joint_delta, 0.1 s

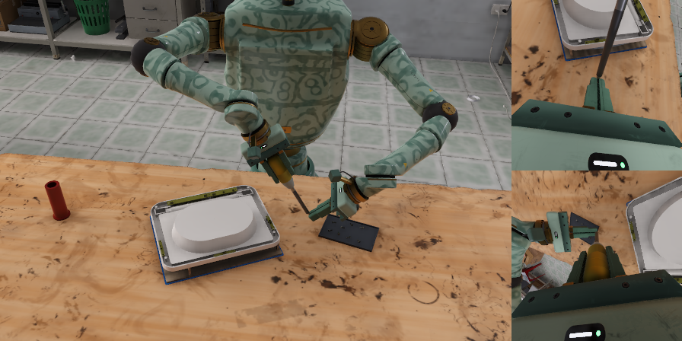R joints 109 21 -105 91 128 -60 63, 512 27 205, 0 50 -87, 26 -84 -48, 33. L joints 64 44 -70 90 123 -66 135, 512 115 76, 0 -72 -69, -100 0 0, 2. Torso joints 280. Base. Camera 1470 75 937, -79 -10 -60, -12 99 0

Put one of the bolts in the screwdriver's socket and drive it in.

R498499500499498502500467 L500500500500500500500498 B500500500
